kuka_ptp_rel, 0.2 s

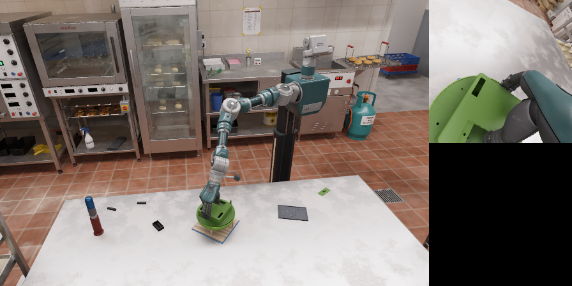R joints 67 87 -100 61 80 -32 43, 394 -733 116, -3 4 -100, 58 -81 -6, 76, tips 15 4 125, 24 94 126, 6 94 125, -10 43 56, -22 42 51. Torso joints 751. Base. Camera 1355 -1088 1069, -81 31 -50, 37 93 -2

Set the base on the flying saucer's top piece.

PTP_REL {A1 -0.18, A2 -0.06, A3 -0.09, A4 0.03, A5 -0.09, A6 0.22, A7 0.26}
GRIP(60.9)
